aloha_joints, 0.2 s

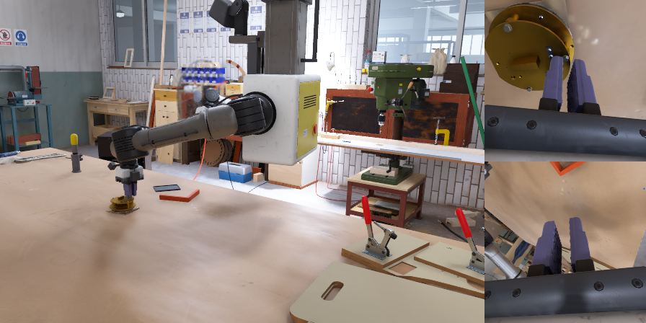R joints 52 60 -39 100 108 -93 54, 489 -324 265, -7 60 -80, -34 -77 -54, 14. L joints 75 17 -94 71 79 -77 -144, 597 69 65, 0 0 -100, -34 -94 0, 10. Torso joints 318. Base. Camera -440 1363 557, 39 -90 -22, -92 -40 1
[1.301, 0.295, -1.640, 1.234, 1.375, -1.345, -2.516, 0.11, 0.903, 1.051, -0.684, 1.740, 1.888, -1.616, 0.939, 0.14, 0.318, 0.000, 0.000, 0.000]

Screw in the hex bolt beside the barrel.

[1.312, 0.291, -1.659, 1.233, 1.387, -1.337, -2.402, 0.11, 0.904, 1.051, -0.683, 1.740, 1.889, -1.617, 0.940, 0.14, 0.317, 0.000, 0.000, 0.000]
